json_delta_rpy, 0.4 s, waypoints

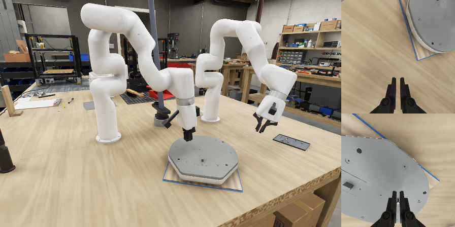R 370 -36 99, 0 13 -99, -100 0 0, 6. L 452 315 104, 1 -46 -89, -77 -57 28, 8. Camera 978 -419 456, -84 41 -34, 43 90 2

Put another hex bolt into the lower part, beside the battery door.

{"right": {"position": {"x": -14.8, "y": -57.7, "z": -9.0}, "rotation": {"roll": -7.5, "pitch": 0.4, "yaw": 0.0}, "grip": 0.04}, "left": {"position": {"x": 6.7, "y": 20.8, "z": -4.1}, "rotation": {"roll": 7.9, "pitch": 5.5, "yaw": 14.4}, "grip": 0.19}}
